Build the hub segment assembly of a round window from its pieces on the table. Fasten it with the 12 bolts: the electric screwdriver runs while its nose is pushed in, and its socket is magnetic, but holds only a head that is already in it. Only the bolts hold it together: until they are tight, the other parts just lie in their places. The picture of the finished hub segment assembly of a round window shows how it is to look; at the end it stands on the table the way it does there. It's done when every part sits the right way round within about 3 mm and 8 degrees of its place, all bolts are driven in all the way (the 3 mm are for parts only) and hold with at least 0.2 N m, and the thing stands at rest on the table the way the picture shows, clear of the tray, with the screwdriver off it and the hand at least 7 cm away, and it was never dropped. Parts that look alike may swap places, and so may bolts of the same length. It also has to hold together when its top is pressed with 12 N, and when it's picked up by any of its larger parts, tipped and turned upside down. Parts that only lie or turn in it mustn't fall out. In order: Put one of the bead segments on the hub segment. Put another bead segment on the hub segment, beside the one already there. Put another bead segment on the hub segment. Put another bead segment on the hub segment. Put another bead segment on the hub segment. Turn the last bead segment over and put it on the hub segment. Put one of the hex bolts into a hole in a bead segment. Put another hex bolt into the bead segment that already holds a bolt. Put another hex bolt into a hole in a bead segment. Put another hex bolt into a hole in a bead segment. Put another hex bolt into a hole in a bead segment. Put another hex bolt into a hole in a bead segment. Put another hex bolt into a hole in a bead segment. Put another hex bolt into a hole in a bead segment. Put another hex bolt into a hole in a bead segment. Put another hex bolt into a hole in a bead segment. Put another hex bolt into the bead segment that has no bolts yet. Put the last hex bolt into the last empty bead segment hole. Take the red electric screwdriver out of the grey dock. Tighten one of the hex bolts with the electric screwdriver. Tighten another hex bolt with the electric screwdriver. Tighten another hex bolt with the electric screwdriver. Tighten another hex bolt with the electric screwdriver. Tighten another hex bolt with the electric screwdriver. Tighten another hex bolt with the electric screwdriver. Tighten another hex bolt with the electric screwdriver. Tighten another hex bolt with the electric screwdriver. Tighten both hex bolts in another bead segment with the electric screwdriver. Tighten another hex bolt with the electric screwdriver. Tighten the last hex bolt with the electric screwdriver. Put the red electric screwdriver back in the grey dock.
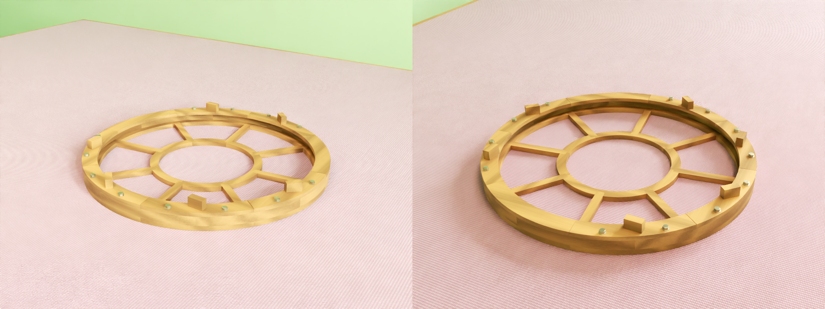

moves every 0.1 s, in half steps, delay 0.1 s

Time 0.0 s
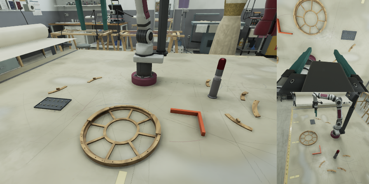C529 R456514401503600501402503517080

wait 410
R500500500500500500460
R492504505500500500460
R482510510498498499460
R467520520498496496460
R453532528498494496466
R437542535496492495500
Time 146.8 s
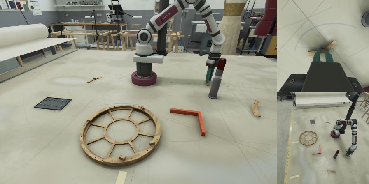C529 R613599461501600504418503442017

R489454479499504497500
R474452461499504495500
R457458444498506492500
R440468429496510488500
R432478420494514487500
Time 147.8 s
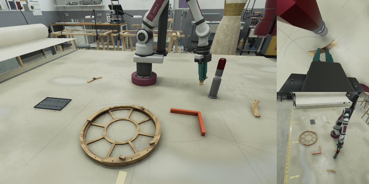C529 R585582430519598494410515458017

R409492427489520498500
R407496430491522499500
R404496431492524502500
R402494430492526502500
R396496436493526503500
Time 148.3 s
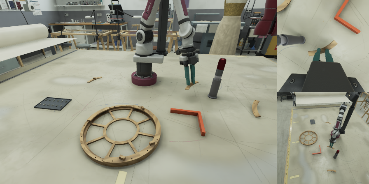C529 R564581414520597485405515473017

R389500443496526507500
R385502450498528508500
R384502456499528509500
R384504461501528510500
R380510463504528509500
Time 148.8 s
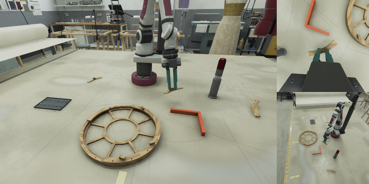C529 R534581401512597480401512498017

R378512467507528509500
R379512472509528508500
R381514480511526509500
R380518487514524508500
R381518492515522506500
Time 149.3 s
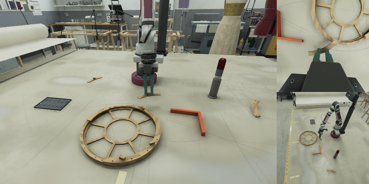C529 R507584395505599486402508519017

R382518495516522505500
R391520495517520503500
R404526496515516502500
R429530497511512502500
R453530500506508501500
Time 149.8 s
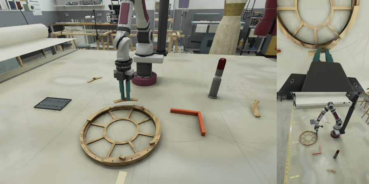C529 R481589394504600499407504535017

R474526501
R488520500502500501500
R496512500
R498506499
hold
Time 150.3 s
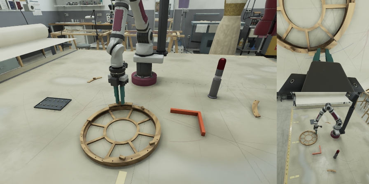C529 R476595394503600501407503537017

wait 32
R501500498
R502498497500502500500
R501500494
R500504496
R500506496
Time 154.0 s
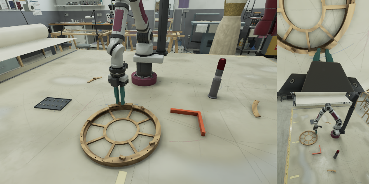C529 R476595393503600501408503538017

R501504494
R501502494
R502504497
R501504498
R501504498
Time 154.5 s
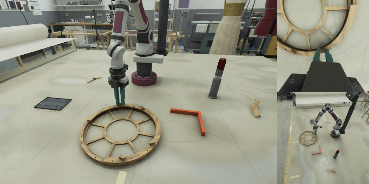C529 R476596392503600501408503538017

R499504497
hold
hold
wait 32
R501502498499500502514
hold
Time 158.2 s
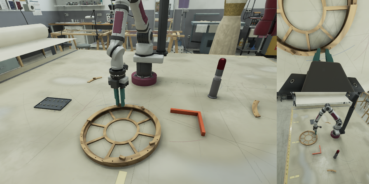C529 R476596391503600501408503538017

hold
hold
hold
hold
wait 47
R500496500
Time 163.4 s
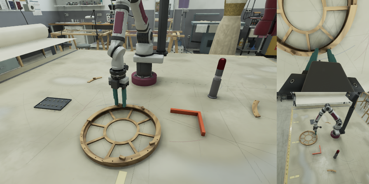C529 R476596391503600501408502538031

R499490502
R497482505501498498500
R492474514501496498500
R482466526500490500500
R472462544500486500500
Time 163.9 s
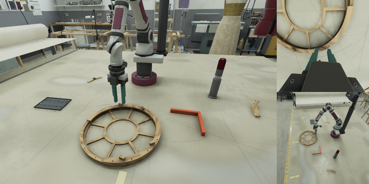C529 R474591394503600501406503535031

R461464558500480500500
R452472576502478501500
R445478588502476501500
R445482593502476501500
R446484594502478501500
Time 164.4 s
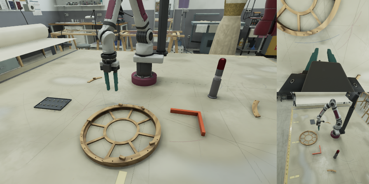C529 R464584411503600500402503519031

R447488592503480502500
R445492593503482502500
R441494595503482502500
R440496597503484502500
R439498599503484502500
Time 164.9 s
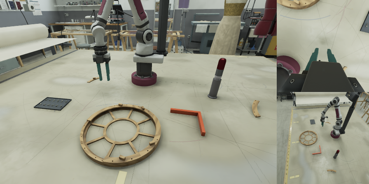C529 R449581437503600500400503500031

R439502599505482503500
R443510592505482503500
R445516588503480502500
R441516588503480502500
R439518590503478502500
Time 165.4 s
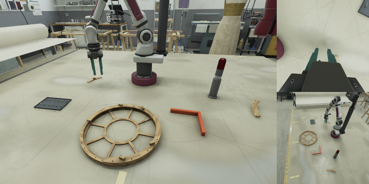C529 R436583458503600501401503486031

R440520585503476502500
R445520577503476502500
R457522565503480502500
R471522548503486502500
R484516530503492502500
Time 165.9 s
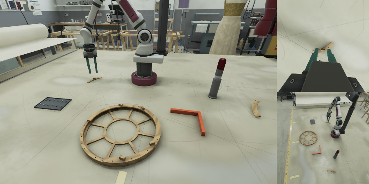C529 R423589477502600502405503468031

R491510515503496502500
hold
hold
hold
hold
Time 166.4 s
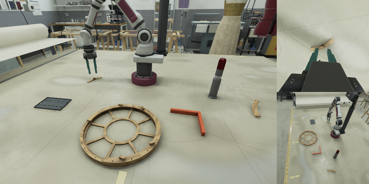C529 R422590480502600503406503465031

hold
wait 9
R500506500
R500514500
R500524500
R502530501
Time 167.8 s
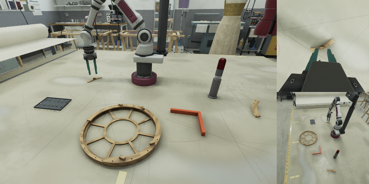C529 R422592480502600503406503465031

R502534501
R502532501
R500524500
R500514500
R500506500
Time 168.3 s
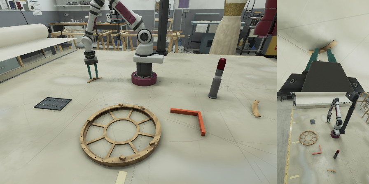C529 R422600480502600503406503465031

hold
hold
R500500500500500500469
hold
hold
hold
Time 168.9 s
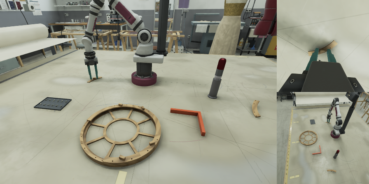C529 R422600480501600503406503465022

hold
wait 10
R500494500
R500486500
R499472497
R500460493500498500500
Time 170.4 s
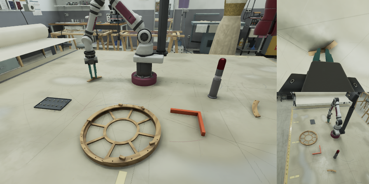C529 R422598480501600503406502465017

R503452476498494499500
R505450456498488499500
R509456433499482497500
R515468413499478497500
R517478401498474499500
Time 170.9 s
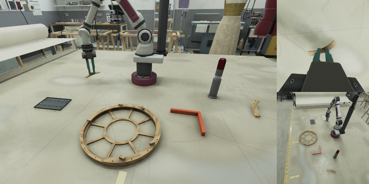C529 R423587470501600504410503456017

R517484394497472501500
R520486388497472501500
R524486386497470498500
R525486387497470498500
R523492388497472498500
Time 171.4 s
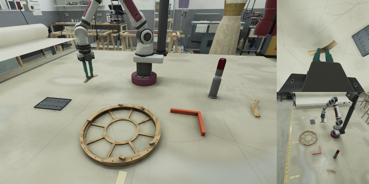C529 R429582440500600505426503433017

R520496388497474498500
R520498388497476498500
R520498388496478500500
R520498388497478501500
R521502387497478501500
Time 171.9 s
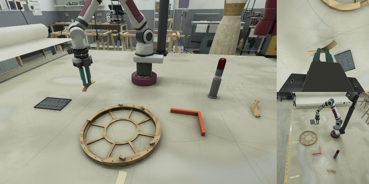C529 R434581415500600505440503420017

R521506387497480498500
R522510385497484498500
R523512388496486500500
R523514391497486501500
R522514392497488501500
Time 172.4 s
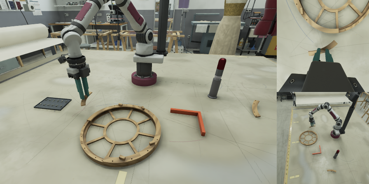C529 R440583384499600505454504411017

R521516394497488501500
R520520396496490500500
R519526402496492500500
R516532414496494500500
R508534435497496501500
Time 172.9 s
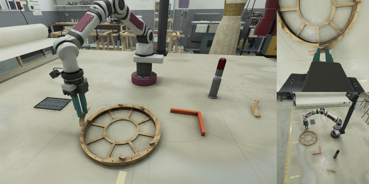C529 R445588359499600504461503408017

R502532457
R498528476497498501500
R497520489
R498512496
hold
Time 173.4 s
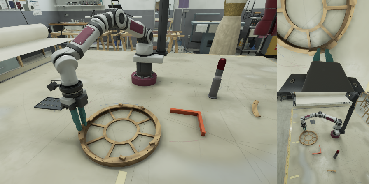C529 R445594353499600503463502407017

hold
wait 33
R501502498
R502504497500502500500
R502504497
R502504497
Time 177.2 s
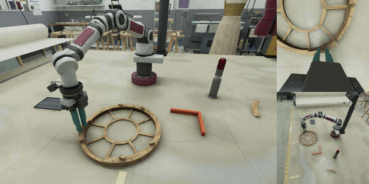C529 R445595353499600503462502408017

R504504498
R505504499
R504506500
R502506501
hold
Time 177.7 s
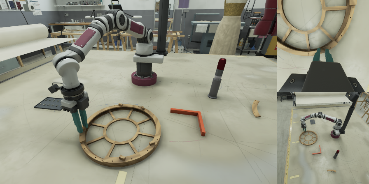C529 R446596352498600503462502408017

R501508503
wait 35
R499504502
R499500502
R495496501
R491490499498500499500
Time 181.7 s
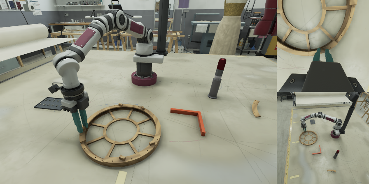C529 R446596353499600503462502408017

R493492500
hold
hold
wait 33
R503502499502500501500
R503504499
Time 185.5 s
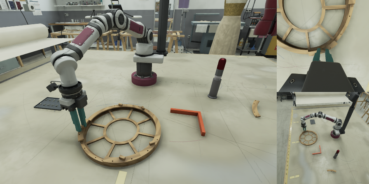C529 R445594353499600503462502408017

R504506500
R504504500
R504504500
R504504500
R502506501
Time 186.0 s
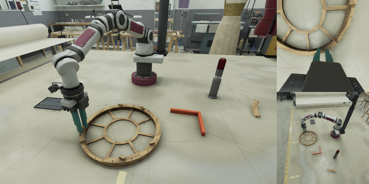C529 R446596353499600503462502408017

R500504500
R501504498
R501504498
hold
hold
hold
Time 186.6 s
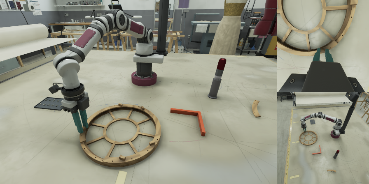C529 R446596353498600503462502408017

hold
hold
hold
hold
hold
hold
hold
hold
hold
hold
hold
hold
hold
hold
hold
hold
hold
hold
hold
hold
hold
hold
hold
hold
hold
hold
hold
hold
hold
hold
hold
R500504500498500499515
R500504500498500499513
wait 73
R500498500
R500490500
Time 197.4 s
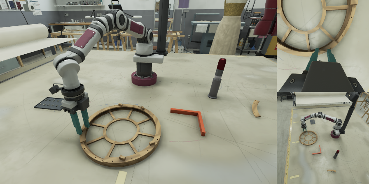C529 R446597353499600503462502408030

R503482499
R518472497499506502500
R538466495499512502503
R563466491497520501500
R584470487497526501500
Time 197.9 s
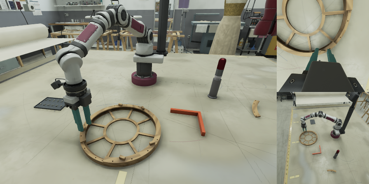C529 R450591352498600502458501409030

R597480486497530501495
R605486488496532500500
R611488494494534499500
R612488499495532497500
R614488500495532497500
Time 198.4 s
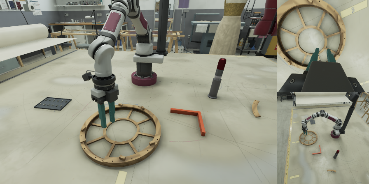C529 R474586349497600498436497423028

R617488500493532496500
R617490500494530494500
R618492501494530494500
R618492505495530492500
R618492510495528492500
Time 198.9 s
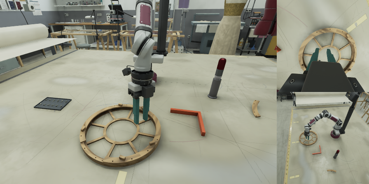C529 R504583348498600493417494444028

R612490511495528492500
R611492513494528490500
R611494513494528490500
R611498517496528488500
R613500521497528489500
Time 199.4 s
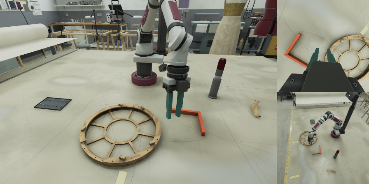C529 R535581351502599487405498469028

R617500526497528489500
R618504529498526487500
R617506530497526486500
R613506533498528485500
R612504534499528486500
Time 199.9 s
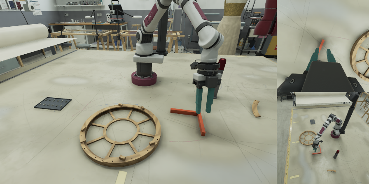C529 R561581357507598484401505491028

R610506538500528484500
R609508540500528484500
R609508544500530484500
R610508547502530485500
R608510548503530483500
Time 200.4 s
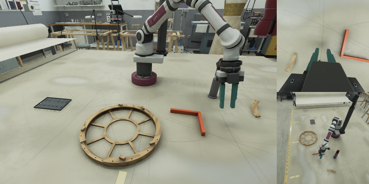C529 R591583368514597480404518519028

R606510549504528481500
R602512552506530482500
R601512553506530482500
R598514554506530482500
R595514552506530482500
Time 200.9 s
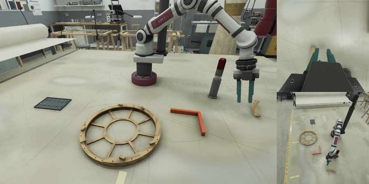C529 R614585380521596479414528542028

R580514545506526485500
R561512539505520487500
R540512526503512490500
R522510513503506495500
R510506503
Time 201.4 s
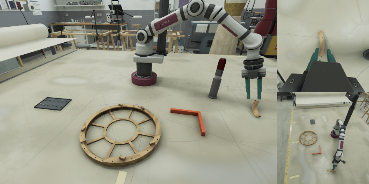C529 R632589391527594478428534561028

hold
hold
R500500500
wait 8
R502504501
R504510498
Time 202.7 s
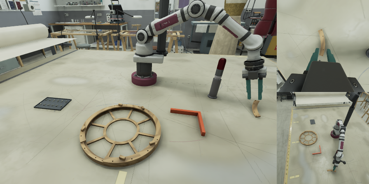C529 R633590392527594479429534561028

R505520496
R509528493
R509530493
R509530493
R506524494
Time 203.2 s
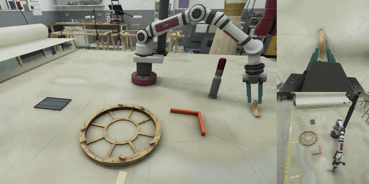C529 R635596390527594479428534561028

R503516495
R502508497
hold
hold
R500500500500500500473
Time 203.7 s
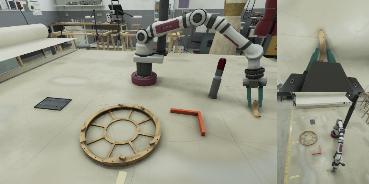C529 R636599389527594479429534561028

hold
hold
hold
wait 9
R500492500
R500482500
